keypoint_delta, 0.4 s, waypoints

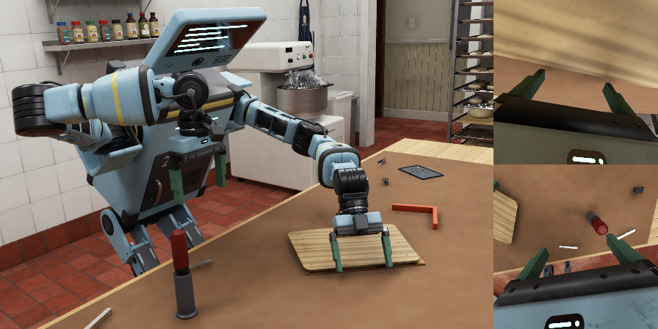R -116 326 925, 0 100 0, -66 0 -75, 110. L 246 565 998, 5 82 -57, 100 -1 7, 110. Base. Camera 1352, -2 29 96, 100 6 0

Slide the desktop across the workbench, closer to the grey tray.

R500500500 L498508518500500500500500500 B500500500
